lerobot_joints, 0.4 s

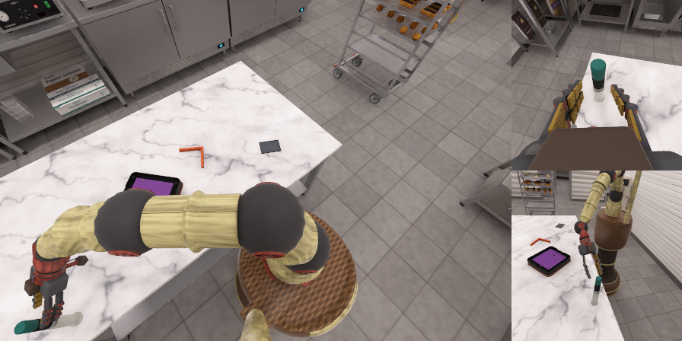R joints -51 24 62 46 67 39 -107, 395 701 216, -19 68 -70, 96 27 0, 60. Torso joints 313. Base. Camera 28 159 1025, 38 -31 -87, -62 -78 1
{"j1.pos": -50.7, "j2.pos": 24.3, "j3.pos": 61.6, "j4.pos": 46.1, "j5.pos": 67.2, "j6.pos": 39.0, "j7.pos": -106.5, "grip.pos": 46, "t1.pos": 312.5, "forward.pos": 0.0, "left.pos": 0.0, "turn_left.pos": 0.0}

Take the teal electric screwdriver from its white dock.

{"j1.pos": -51.2, "j2.pos": 26.3, "j3.pos": 61.1, "j4.pos": 44.8, "j5.pos": 67.4, "j6.pos": 38.6, "j7.pos": -106.4, "grip.pos": 46, "t1.pos": 312.5, "forward.pos": 0.0, "left.pos": 0.0, "turn_left.pos": 0.0}
